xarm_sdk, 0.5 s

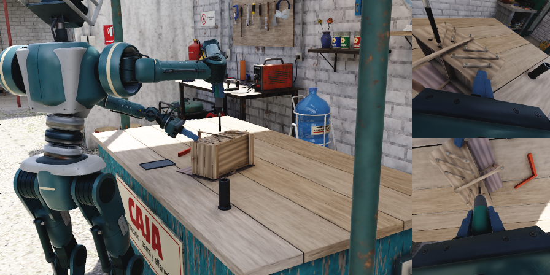R 557 -377 330, 14 -10 -99, 58 82 -1, 32. L 421 -312 169, 12 -87 -47, -99 -13 -1, 0. Base. Camera -1197 -972 599, 91 34 -24, 35 -94 -3
right.set_servo_cartesian([556.7, -377.3, 330.4, -179.7, 9.8, 144.7])
right.set_gripper_position(248)
left.set_servo_cartesian([421.4, -312.0, 168.5, -179.2, -62.0, -83.1])
left.set_gripper_position(0)
base.move(0.0, 0.0, 0.0)

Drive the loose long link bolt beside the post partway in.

right.set_servo_cartesian([556.9, -380.5, 330.4, -179.7, 9.9, 144.7])
right.set_gripper_position(0)
left.set_servo_cartesian([421.3, -312.0, 167.6, -179.3, -61.9, -83.0])
base.move(0.2, 0.1, 0.0)
